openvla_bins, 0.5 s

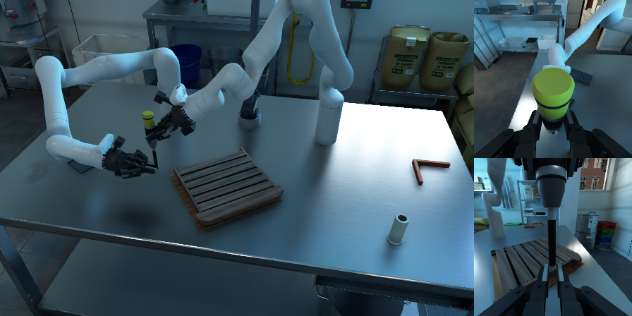R -283 32 1247, 98 21 -8, -19 60 -77, 11. L -249 -76 1158, -80 41 43, 11 -61 79, 31. Camera 914, 0 -79 -61

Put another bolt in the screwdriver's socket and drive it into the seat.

124 127 128 128 128 128 33 128 114 117 128 128 128 1
